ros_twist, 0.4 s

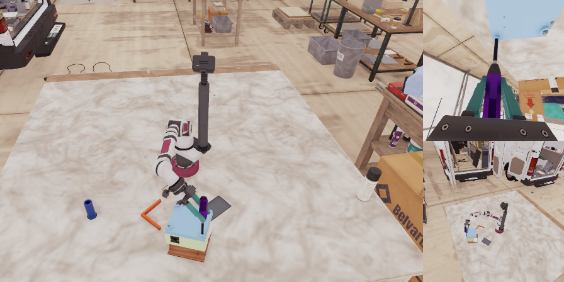R 422 444 326, -12 72 -69, -98 -17 -1, 30. Camera 1042 869 1292, -65 -43 -63, -57 82 3

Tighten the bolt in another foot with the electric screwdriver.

twist: {linear: {x: 0.000, y: 0.001, z: 0.000}, angular: {x: 0.00, y: 0.00, z: 0.00}}
gripper: {position: 0.000}
